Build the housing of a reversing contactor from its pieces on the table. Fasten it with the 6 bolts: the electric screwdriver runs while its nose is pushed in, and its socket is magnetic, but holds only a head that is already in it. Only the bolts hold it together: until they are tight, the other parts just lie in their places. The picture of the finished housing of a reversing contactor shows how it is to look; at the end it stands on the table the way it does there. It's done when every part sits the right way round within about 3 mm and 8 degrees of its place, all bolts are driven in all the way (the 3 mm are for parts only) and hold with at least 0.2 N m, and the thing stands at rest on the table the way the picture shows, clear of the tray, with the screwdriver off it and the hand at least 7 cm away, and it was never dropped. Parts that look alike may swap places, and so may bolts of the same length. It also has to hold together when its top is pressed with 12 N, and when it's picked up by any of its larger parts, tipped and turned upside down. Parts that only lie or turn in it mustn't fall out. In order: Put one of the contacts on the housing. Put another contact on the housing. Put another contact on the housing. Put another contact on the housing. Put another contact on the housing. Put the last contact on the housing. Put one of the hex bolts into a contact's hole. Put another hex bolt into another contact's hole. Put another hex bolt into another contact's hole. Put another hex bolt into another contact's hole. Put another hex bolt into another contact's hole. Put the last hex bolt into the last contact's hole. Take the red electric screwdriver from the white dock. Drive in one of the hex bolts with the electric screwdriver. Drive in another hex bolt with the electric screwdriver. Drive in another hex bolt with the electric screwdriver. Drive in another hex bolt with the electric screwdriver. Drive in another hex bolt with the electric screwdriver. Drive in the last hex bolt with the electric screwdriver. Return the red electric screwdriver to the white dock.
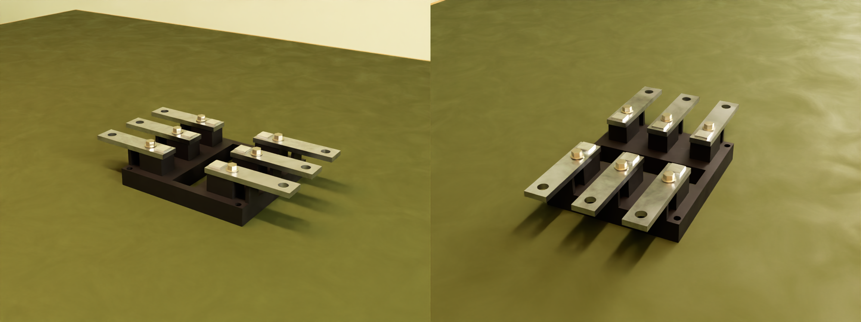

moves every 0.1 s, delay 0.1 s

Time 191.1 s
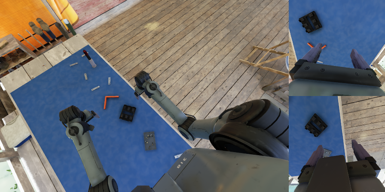C569 R496696328499600500572501569094e558651262 L415686274500600500427500431094e460645197 E457569

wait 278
B500499501
B500496506
B501490513
B502484520
B503479527
B503474533
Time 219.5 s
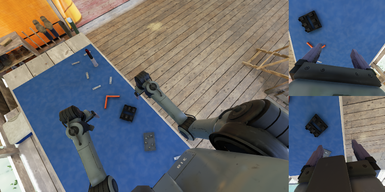C569 R497694330499600500571500570094e560649265 L416685276500600500428500430094e462643199 E457569

B504470540
B505465546
B506461551
B506456557
B507453562
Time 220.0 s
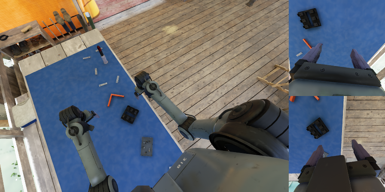C568 R496695336499600500571500570094e559650270 L415686281500600500428500430094e461644204 E457569

B508450566
B509447570
B509443574
B510441577
B510440579
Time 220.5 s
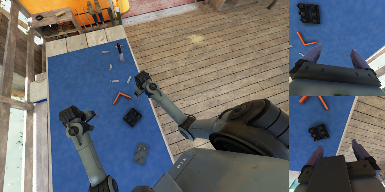C569 R494699331499600500571500571094e557654266 L414689275500600500429500429094e461648199 E457569

B511439580
B511438581
B511437582
B510438582
B510439581
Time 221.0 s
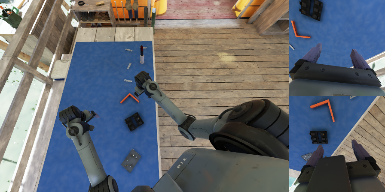C569 R494699332499600500570500572094e558654268 L415690275500600500430500428094e462648199 E457569

B511439580
B511440578
B510442576
B509445573
B508448569
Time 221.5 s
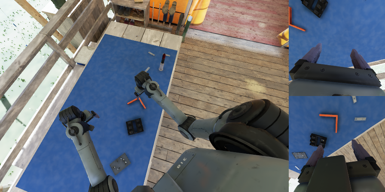C569 R492695331499600500570500571094e556650267 L413686275500600500430500429094e460644199 E457569

B507451565
B507454560
B506458555
B506462549
B505467544
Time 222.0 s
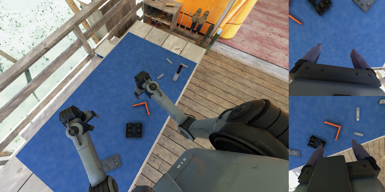C568 R499700334499600500571500570094e562655268 L419690278500600500429500430094e465649202 E457569

B504472537
B503476531
B502481524
B501487518
B500492511
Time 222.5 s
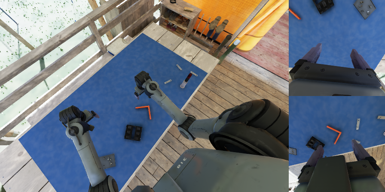C570 R497697327499600500571500571094e560652262 L417688271500600500429500429094e463646195 E457569

hold
hold
hold
hold
hold
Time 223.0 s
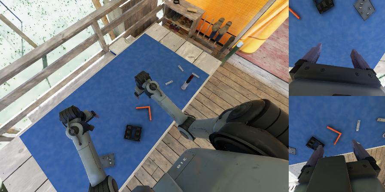C570 R497697326499600500571501570094e560652261 L417688271500600500429500430094e463646195 E457569

hold
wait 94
L498500500500500501500
L494499501501501504500
L488497503503502507500
L484496504505503511500
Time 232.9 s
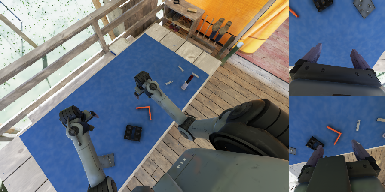C570 R497697326499600500571500570094e560652261 L415688272496600501428498431094e462646194 E457569

L481494505506504514500
L480493506507506516500
L480491508509508518500
L485490509510510518500
L491490509511513518500
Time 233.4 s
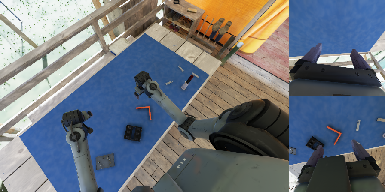C570 R497697326499600500571501570094e560652261 L404684275468593516423484438094e453647184 E457569

L499492509511516517500
L509495506511518516500
L520499503511520513500
L530505496510522509500e476485459
L540510489509524506500e475481458
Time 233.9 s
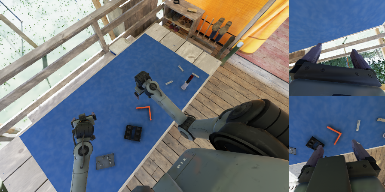C570 R497697326499600500571501570094e560652261 L409681278453575547413470461094e440643164 E457569

L546513480508524503500e477478459
L552517472506523498500e479476460
L555518464505522495500e481473463
L554516458503520493500e483472465
L552514453502518491500e485471468
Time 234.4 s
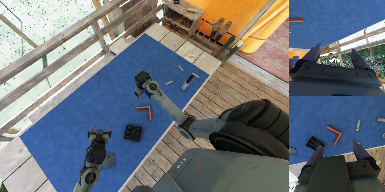C570 R497697326499600500571501570094e560652261 L437689264480567571404473498094e428630142 E457569

L548511451501515489500e487472472
L543507452500513489500e490473476
L537503457499510490500
L531501463499508491500e494479484
L524500469499506492500
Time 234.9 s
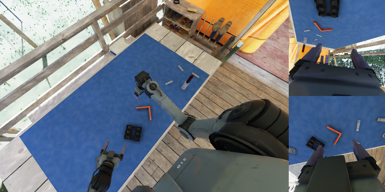C570 R497697326499600500571501570094e560652261 L461693239510567573403492521094e422616127 E457569

L516499478499504494500
L511499487499503496500
L504499495500501498500
L500500499
hold
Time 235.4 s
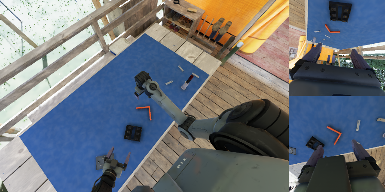C570 R497697326499600500571501570094e560652261 L468693230520567572404500526094e421610122 E457569

hold
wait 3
R499500501
R496499503502497500500
R490497506504491501500
R483495511507486502500
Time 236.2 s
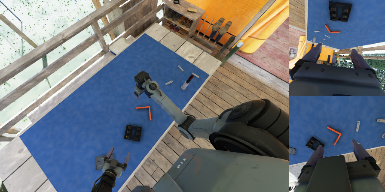C570 R496697327499600501570500572094e560652262 L468693230520567572404500526094e421610122 E457569

R475493515510480502500
R468491518512474501500
R463489519514469501500
R458487520517463501500
R454487518520458499500e500492531
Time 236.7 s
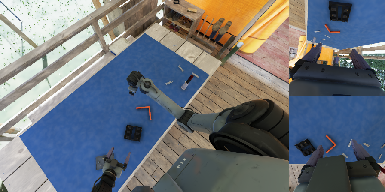C570 R481693335492598519534485593094e558650271 L468693230520567572404500526094e421610122 E457569

R452487516521454497500
R453489513523451494500
R456492511524448492500e501483538
R462498508525446489500e502482535
R470505505525445486500
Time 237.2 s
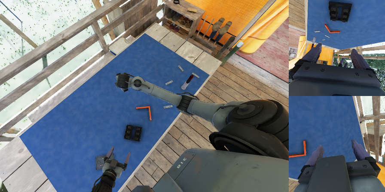C570 R456687342471586541450449571094e558643291 L468693231520566572404500526094e421610122 E457569

R482511507525444483500
R495518510525444480500
R510525514523446478500
R525529519520448476500
R541529525518450475500e514467531
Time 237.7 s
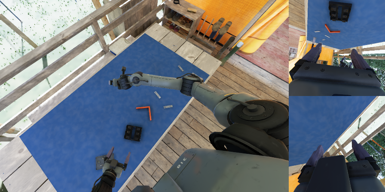C570 R449695347454580540412467465094e560629312 L468693230520567572404500526094e421610122 E457569

R556528530515452475500
R569525535511456475500e517465526
R578521537508461475500e517464523
R585513538505465477500
R589508535501469479500e520469514
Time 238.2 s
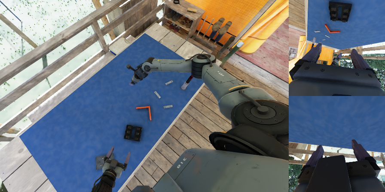C570 R482709365466590526471516406094e569610327 L468693230520567572404500526094e421610122 E457569

R590502531499473481500
R587495527497477483500e518472509
R583493520495480486500
R575490516495484489500e517479504
R567489511495487491500
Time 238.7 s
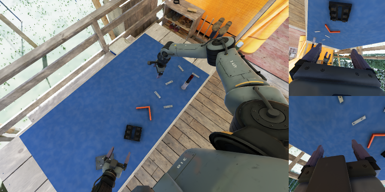C570 R530709383489599512526515405094e580595333 L468693230520567572404500526094e421610122 E457569

R557488507495490493500
R547490504495492495500e510488501
R536492502496494496500
R525494501497496497500
R514497500
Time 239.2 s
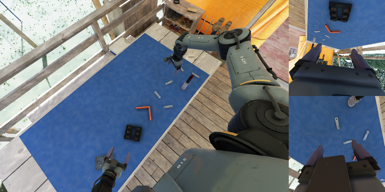C570 R560703387499600502545502411094e588587334 L468693230520567572404500526094e421610122 E457569

R505499500
hold
R500500500
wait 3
R500503500 L500503500
R500509500e499508500 L500509500e498507503
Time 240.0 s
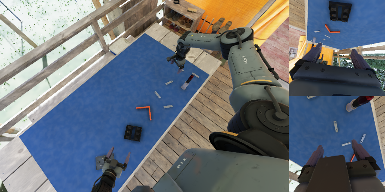C570 R564702387500600501546501411094e589586334 L468693230520567572404500526094e421610122 E457569

R500514500e500514500 L500514500e497514502
R500518500e501519500 L500518500e499519500
R500522500e500522500 L500522500e500523500
R500527500e500527500 L500527500e500527500
R500530500e500530500 L500530500e499531500
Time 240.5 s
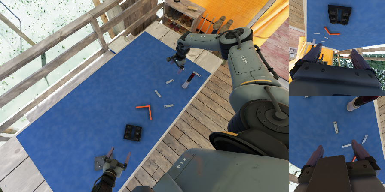C569 R564703390501600501544501410094e587587336 L464694235521567571404500529094e414610129 E457569

R500533499e501532501 L500532500e498534499
R499534500e502534501 L500534499e497537498
R500535500e503536502 L500535499e496541498
R501536500e505535504 L500535500e494544497
R500535501e507534505 L500534500e492545496
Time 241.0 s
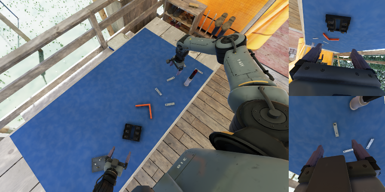C570 R563710387500600501545501411094e585594332 L465701231520567572404500527094e419615125 E457569

R499533501e508533507 L500533499e490546495
R500531501e510531508 L500530499e488546494
R499528501e512528509 L500527499e487545493
R499525501e512525510 L500524500e486543493
R499520501e513521511 L500519500e485540492
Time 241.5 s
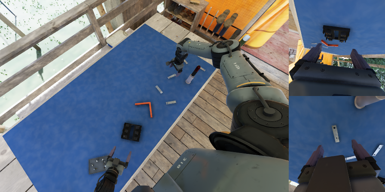C569 R564713389500600502545502411094e585597333 L466704234521567572404500528094e421615128 E457569

R499515502e513516511 L499514499e485535492
R500510502e512510510 L499509499e485528493
R500505501e511505509 L499504500e486522494
Re509501508 L500501500e489516495
Re505500506 Le492511496
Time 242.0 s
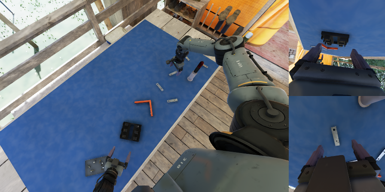C568 R565710391500600502544502410094e587594336 L465701236521567572404500528094e418615131 E457569

hold
hold
hold
hold
hold
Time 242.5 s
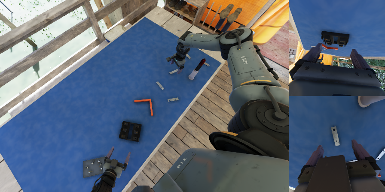C569 R564697393500600501544501410094e587581339 L465688238521567572404500528094e416604131 E457569

hold
L500500500
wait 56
R500501500500500500460
R503503501500500500460
R506506503500499500460
R512513507
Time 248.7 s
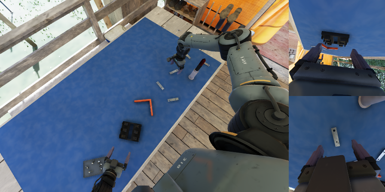C569 R565699393501600501545501411094e587582339 L465688238521567572404500528094e416604131 E457569

R517520511
R518523511500499500460
R516522509500499500469e481521498
R511519506
R505515503
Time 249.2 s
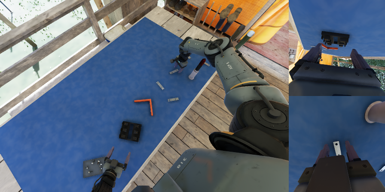C569 R573709398501600500546500411052e578591338 L465688238521567572404500528094e416604131 E457569

R501511500
R499507500
hold
R501502500500500500471
hold
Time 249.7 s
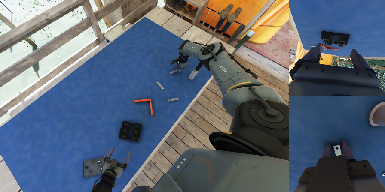C569 R573713399500600501546501411031e574596337 L465688238521567572404500528094e416604131 E457569

hold
hold
hold
hold
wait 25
L500500499500500500472
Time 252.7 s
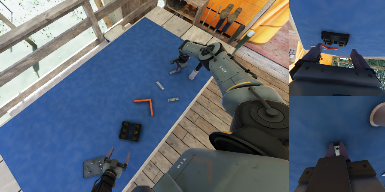C569 R574712399500600501546501411019e574596337 L465688238521567572404500528094e416604131 E457569

R500501498 L500500500
R499499498 L500499501500501500460
R499491498 L499496504502503499460
R498481500 L498493508505506499460
R496474498499502501500 L498489514508509499470
R493473493497505502500 L498485518511511498500
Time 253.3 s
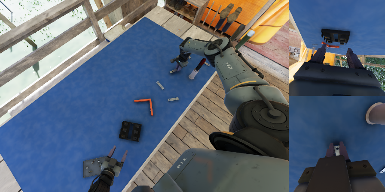C569 R573707398500600501546501411019e578591338 L464685241526562573406499534058e415603132 E457569

R485477482495510504500 L497482519512512497500
R474481471492516507500 L498481518513513497500
R470484464489520508500 L498482518514513498500
R469484460487522508500 L497482519514513498500
R468484457485523507500 L495482520515512498500
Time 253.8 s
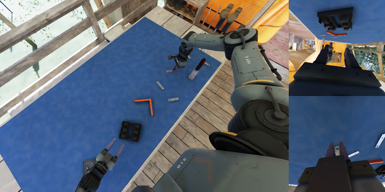C569 R561696384489599489520491402019e591581338 L463675251547542578417492555050e412603136 E457569

R466485456485523507500 L495482519515511497500
R464485457484522506500 L496482518515511497500
R464486459483521505500 L497481517516510498500
R464486460482521505500 L497481518516509498500
R466485458481521504500 L497482517515509497500
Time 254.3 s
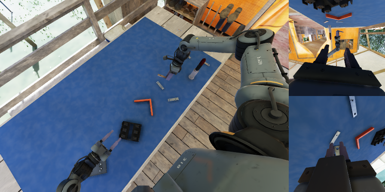C569 R542687361470590470482463409019e600578335 L461665262564517575429477566050e410607144 E457569

R466483457481520502500 L497484515513507497500
R464482459480519502500 L497488511511505498500
R465483459479519501500 L498493506507503499500
R466485458479518501500e503502498 L500497503503501500500
R466485458478516500500
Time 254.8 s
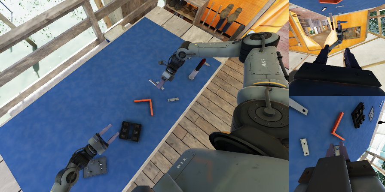C569 R523678337453575453454434441019e604580333 L459658268572500569435466568050e409611153 E457569

R466485460477516499500 L500500501500500500500
R466484461477515499500
R468482461477514498500
R469481460476513498500
R469482459476512497500
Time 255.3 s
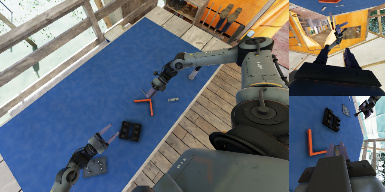C569 R504669315440553441440420489019e604584332 L460658268572500569435466568050e409611154 E457569

R468482460475510496500
R467482461474509496500
R465483461474508496500e487521499
R465483462474507496500
R466483461474506495500
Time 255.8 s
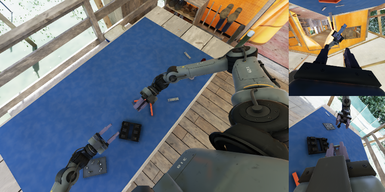C569 R486658292432527432437432537019e599593331 L460658268572500569435466568050e409611153 E457569

R469483459474505495500
R472485462476503495500
R476487468478502496500
R482491479484501497500
R491496489492501498500
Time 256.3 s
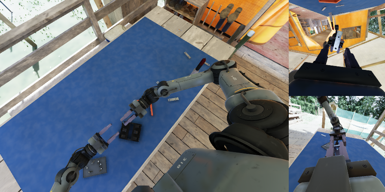C569 R469653268428502431435462566019e590612321 L459661264573500569435466568050e408614149 E457569

R497499496
hold
hold
hold
hold
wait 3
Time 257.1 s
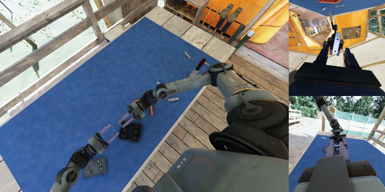C569 R468652266428500431435466568019e588615319 L459661264573500569435466568050e408614149 E457569

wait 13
L500500500500500500488
L501501501
L503501503
L508501506501501499500
L512501511
L513501512
L512501511
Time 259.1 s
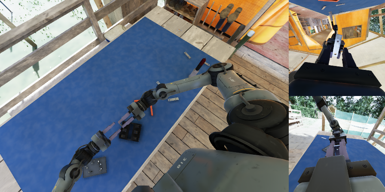C569 R468652266428500431435466568019e588615319 L463662267573499568436466569038e409616152 E457569

L509501507
L506500504
L502500502
hold
L500500500
L500500500500500500470
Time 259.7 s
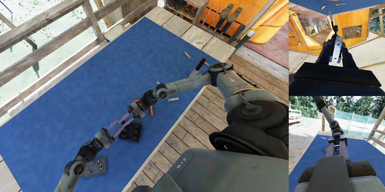C569 R468652266428500431435466568019e588615319 L466662270573499568436466569038e410619155 E457569

Le498497502
hold
hold
hold
hold
